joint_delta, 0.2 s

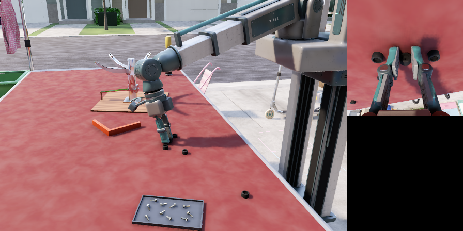R joints -20 74 113 115 12 -85 -132, 621 254 20, -23 14 -96, -52 -86 0, 18. Torso joints 694. Base. Camera 783 1169 456, -19 -91 -36, -98 20 0

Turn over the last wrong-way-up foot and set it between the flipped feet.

R462504483483402580554495
